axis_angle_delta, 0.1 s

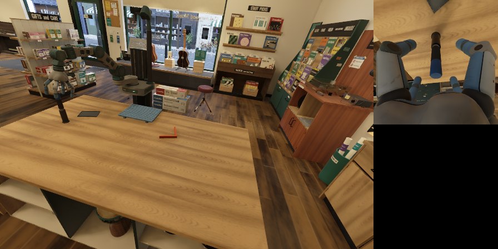R 757 -140 221, 23 -5 -97, 82 55 17, 122, tips 0 -70 158, 72 0 158, 0 71 158, -72 0 158. Base. Camera 1580 959 695, -84 -16 -51, -24 96 10

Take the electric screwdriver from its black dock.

position: 0.7 -0.1 -3.0; rotation: -0.07 -0.43 -0.90 0.3; gripper: 10.1; thumb: 0.0 1.1 0.0; index: -1.1 0.0 0.0; middle: 0.0 -1.2 0.0; ring: 1.1 0.0 0.0
